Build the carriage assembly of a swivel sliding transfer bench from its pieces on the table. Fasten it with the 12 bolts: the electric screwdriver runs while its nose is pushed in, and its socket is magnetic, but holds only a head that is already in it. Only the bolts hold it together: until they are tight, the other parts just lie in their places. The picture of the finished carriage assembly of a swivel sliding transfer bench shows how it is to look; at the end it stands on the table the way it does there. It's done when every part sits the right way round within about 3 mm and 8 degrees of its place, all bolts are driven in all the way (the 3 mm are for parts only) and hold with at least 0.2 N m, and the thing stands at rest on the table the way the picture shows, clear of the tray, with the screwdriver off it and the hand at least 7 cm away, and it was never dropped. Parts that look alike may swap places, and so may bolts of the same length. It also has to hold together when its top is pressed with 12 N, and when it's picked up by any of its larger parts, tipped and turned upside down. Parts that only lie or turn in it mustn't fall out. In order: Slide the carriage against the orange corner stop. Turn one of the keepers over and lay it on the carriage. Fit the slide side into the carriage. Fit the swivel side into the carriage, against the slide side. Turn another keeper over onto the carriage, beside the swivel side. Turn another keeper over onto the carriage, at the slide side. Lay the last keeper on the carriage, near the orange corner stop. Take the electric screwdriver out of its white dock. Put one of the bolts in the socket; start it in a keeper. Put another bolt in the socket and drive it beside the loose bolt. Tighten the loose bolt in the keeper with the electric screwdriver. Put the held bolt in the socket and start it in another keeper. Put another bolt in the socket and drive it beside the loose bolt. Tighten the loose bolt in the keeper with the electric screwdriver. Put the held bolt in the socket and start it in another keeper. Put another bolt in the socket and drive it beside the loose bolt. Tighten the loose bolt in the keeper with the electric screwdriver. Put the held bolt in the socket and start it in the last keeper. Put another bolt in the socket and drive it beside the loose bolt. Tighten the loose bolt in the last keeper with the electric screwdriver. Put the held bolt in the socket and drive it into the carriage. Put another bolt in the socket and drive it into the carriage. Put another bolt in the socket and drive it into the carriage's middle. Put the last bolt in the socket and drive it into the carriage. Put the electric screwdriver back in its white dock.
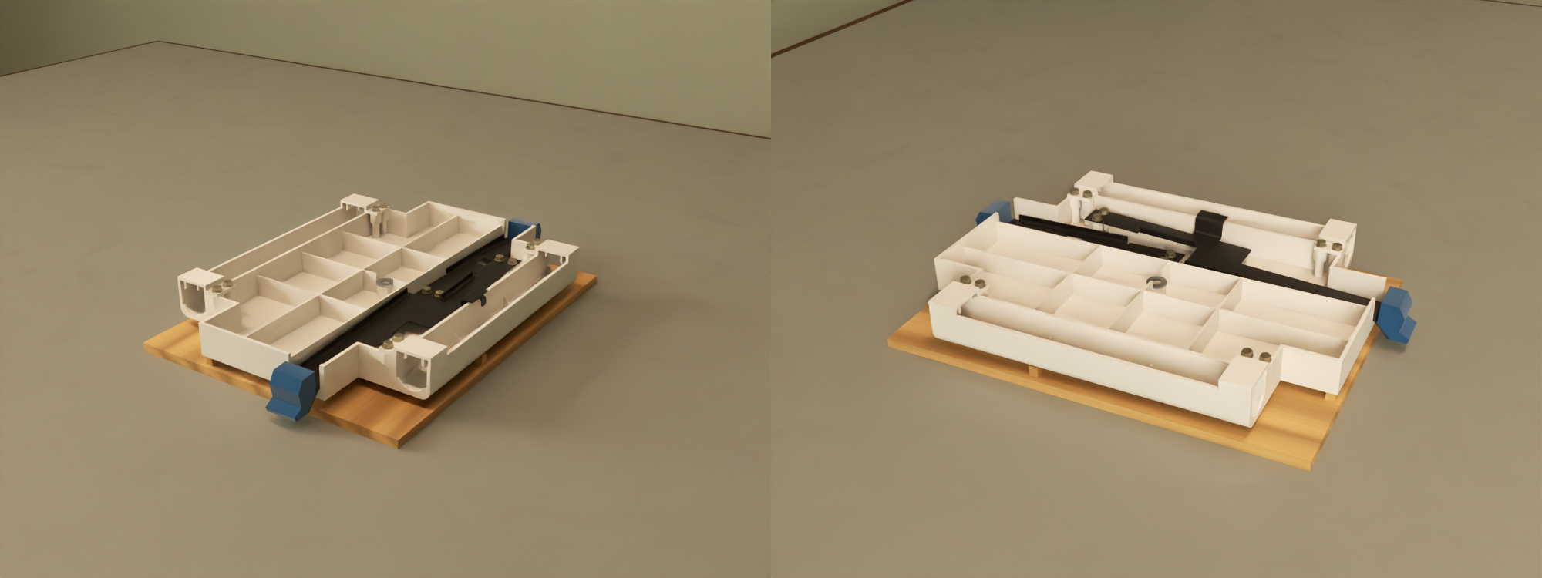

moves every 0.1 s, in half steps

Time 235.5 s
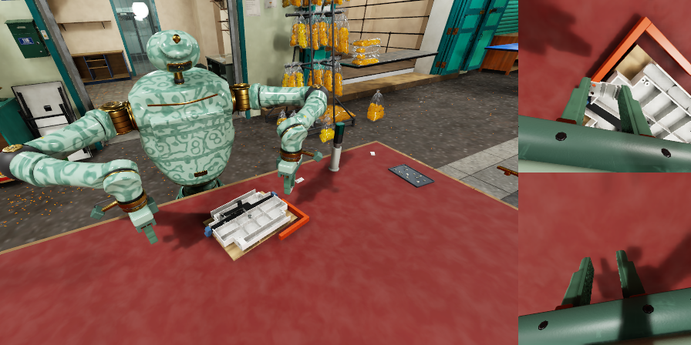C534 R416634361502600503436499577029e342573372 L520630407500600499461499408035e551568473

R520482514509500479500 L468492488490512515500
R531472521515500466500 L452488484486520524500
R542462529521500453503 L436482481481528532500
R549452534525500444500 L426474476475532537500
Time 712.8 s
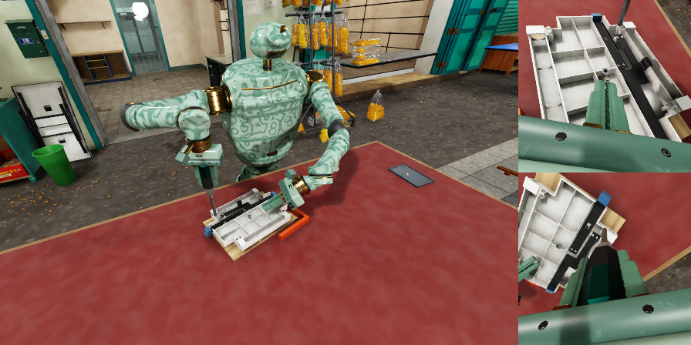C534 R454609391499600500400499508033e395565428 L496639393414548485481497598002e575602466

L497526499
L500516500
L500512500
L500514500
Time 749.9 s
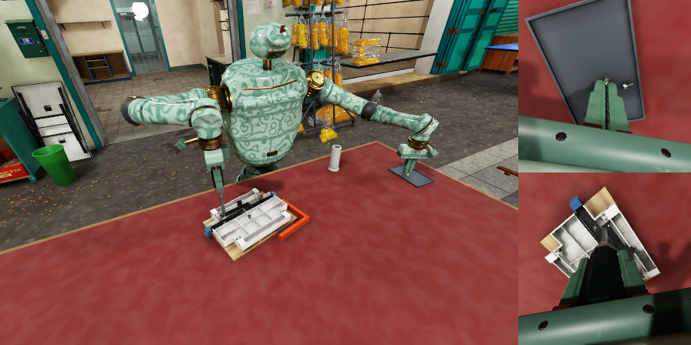C534 R464609392500600501472499596033e399559425 L651651456500600498400500507002e628603524

R497506502 L500498500
R497508502 L498490501
L498474501
R498506501 L492464498500492500500
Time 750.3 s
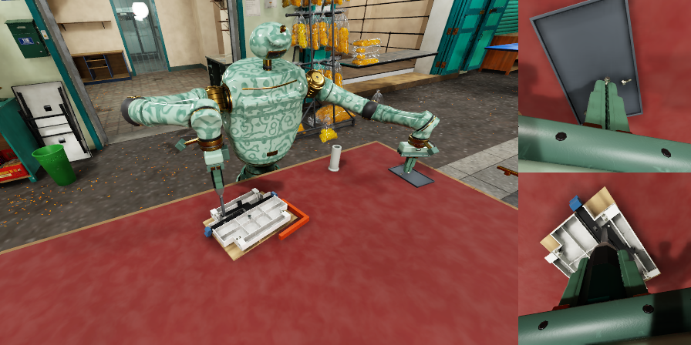C534 R464610392500600501473499596033e399559426 L651647456500600498400500506002e629602524

R498508501 L476462491500476504500
L460470482500460507500
L441482474501446509500
L430490471502436511500
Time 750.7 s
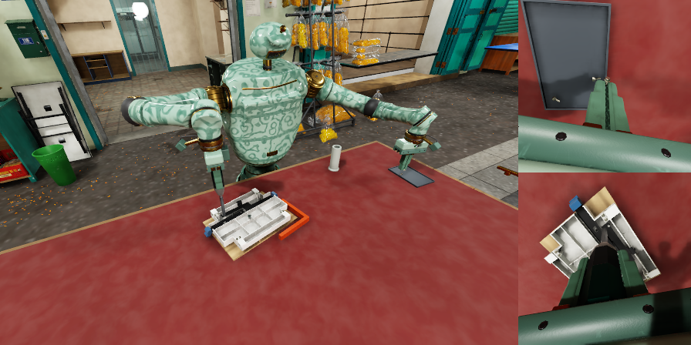C534 R464610392500600501473499596033e399559426 L640642451495600497404494472002e630599522

L430492471504432511500
R497506499 L428492472505432513500
L425490474505430513500
R498506501 L425486474507430512500
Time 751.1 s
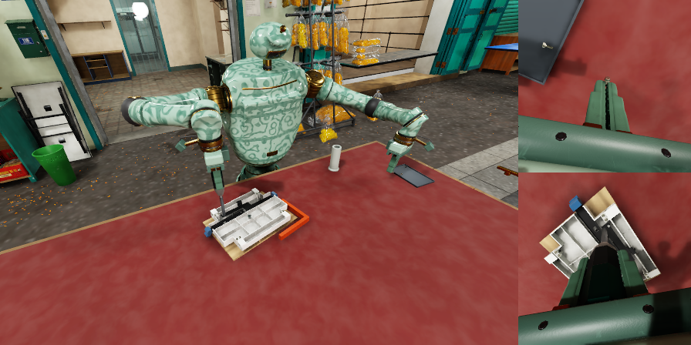C534 R464610392500600502473499596033e399559425 L624640445487599497432489427002e630597518

L427486473510432513500
L427488470511432515500
R498506501 L425490469511432515500
L426490471512434514500
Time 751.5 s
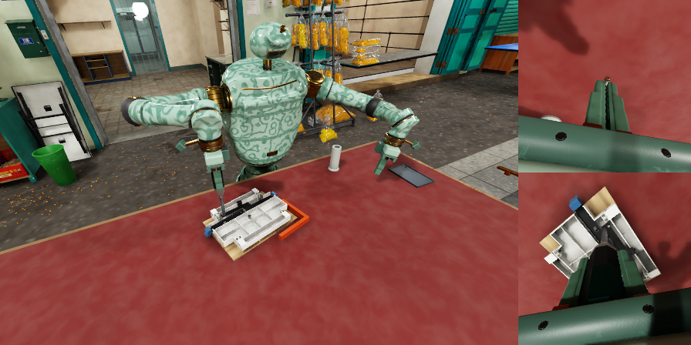C534 R464610392500600501473499596033e399559425 L610638439479598496473490404002e629595512

R499506503 L427490470514434513500
L427494470517434513500
R497508502 L423494470518432515500
R497508502 L423494470518434515500
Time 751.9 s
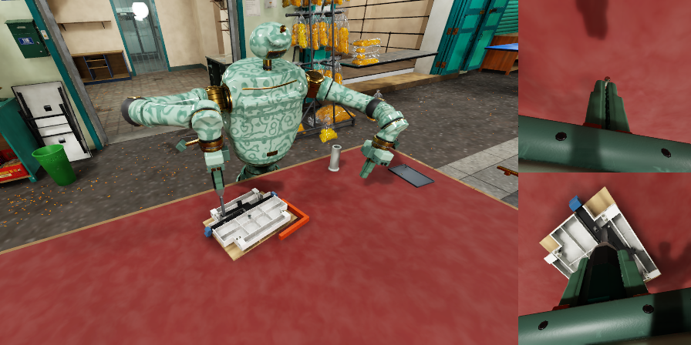C534 R464611392500600501473499596033e399559426 L592636431470595495530505405002e626593505

L426492471520434514500
L429490469521436516500
R499508503 L432490470522436515500
L430490471525436516500e479500464
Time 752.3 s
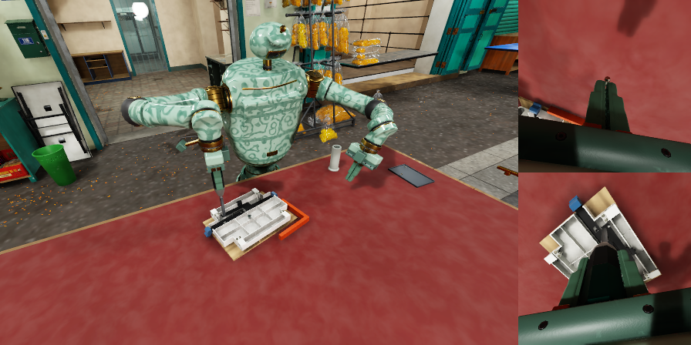C534 R464611392500600501473499596033e399559426 L576635425462592495570525433002e622592497

R498506501 L428492472525438516500
R498506501 L427492470525436516500
L429490469528438516500
L429488469528440516500
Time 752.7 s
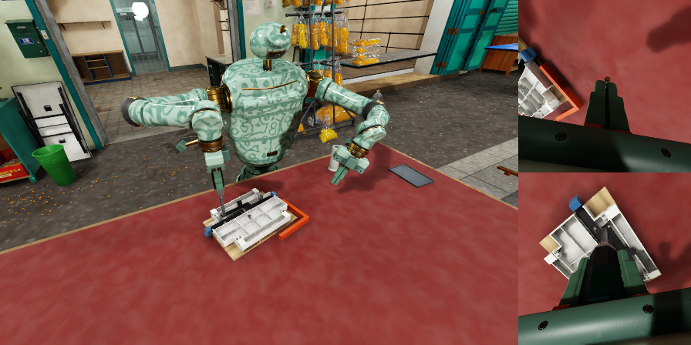C534 R464611392500600501473499596033e399560425 L560633418454588494587544479002e617591488

L427490470530440515500
L425490469531440517500
L421490471533440518500
L422492473533440518500
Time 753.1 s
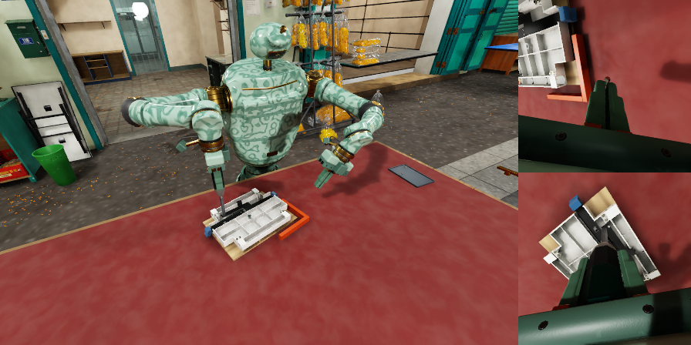C534 R464611392500600501472499596033e399560425 L543631412445583493578554531002e610589480

L424492472535442517500
L427492473535444517500
L427490473538444517500
L428490472538444517500
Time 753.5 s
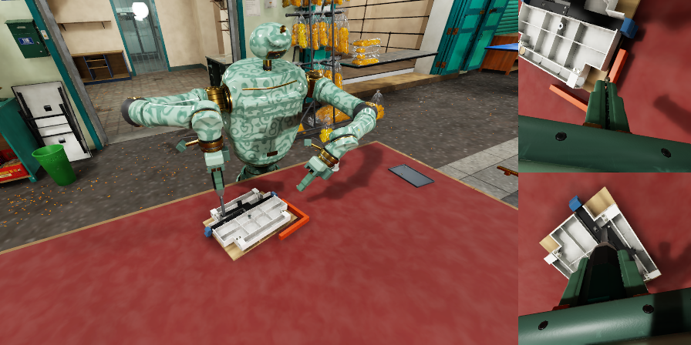C534 R464611392500600501473499596033e399560425 L526629405438578491548547574002e601587472

L428490472538444517500
L428490472540446518500
L429488469541448520500
L431488468540450518500
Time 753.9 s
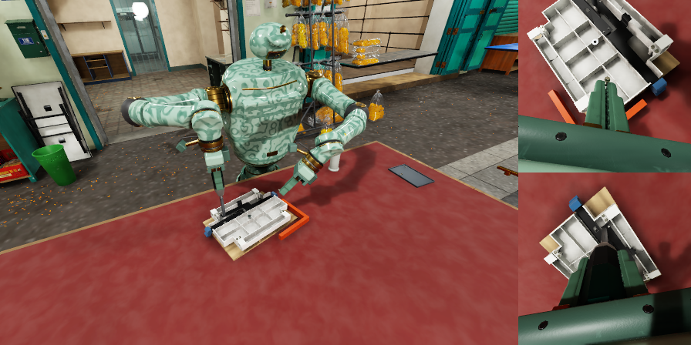C534 R464611392500600501473499596033e399560425 L510627399432572489507522597002e590585466

L433492472539452517500
L440506477534460515500
L453526486522474510500
L467544491512488505500
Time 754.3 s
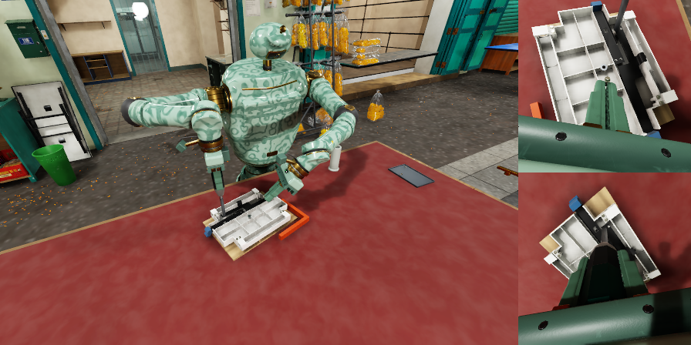C534 R464611392500600501473499596033e399560425 L498630394428568487481499598002e578586462

L479554496
L486552499500498500500
L492542498
L495532499
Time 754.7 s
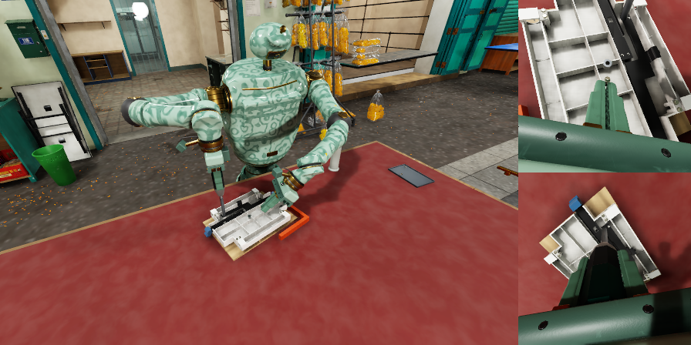C534 R464611392500600501473499596033e399560425 L495640394428568487480498598002e573592462

L497522499
L500514500
L500510500
R498508501 L500512500
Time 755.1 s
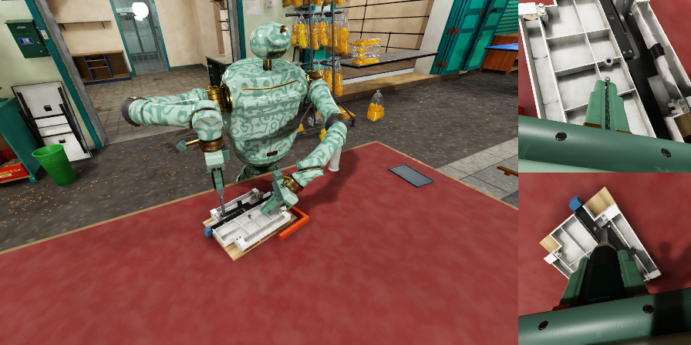C534 R464611392500600501473499596033e399560425 L495642393428568486480498598002e571594462

hold
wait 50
R498504501
R500500500
R499488498
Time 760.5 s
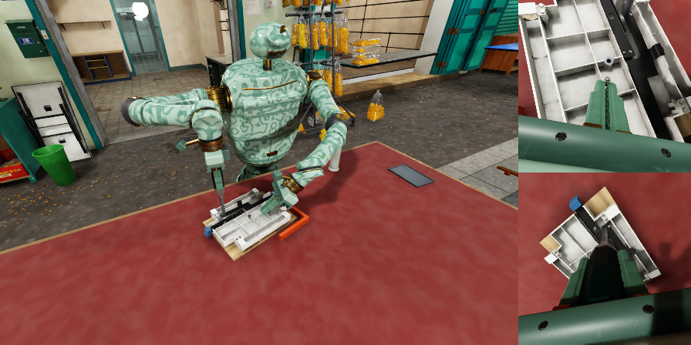C534 R464610392500600501473499596033e399559425 L495642393427568486480498598002e571594462

R497472499
R497454499 L500508500
R502450499 L500502500
R504458500 L501484502
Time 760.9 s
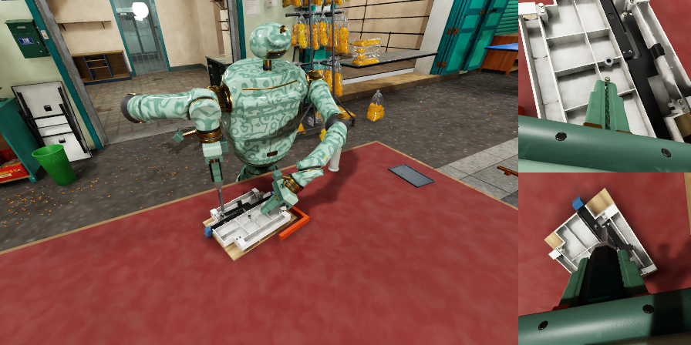C534 R464603392500600502473498596033e400556425 L495642393428568487480498598002e572594462

R506472499501500497500 L504462502
R523482503501500490500 L516452504
R548488507502500483500 L535460508501500497500
R575488505504500475500 L564474507501500495500e550472506
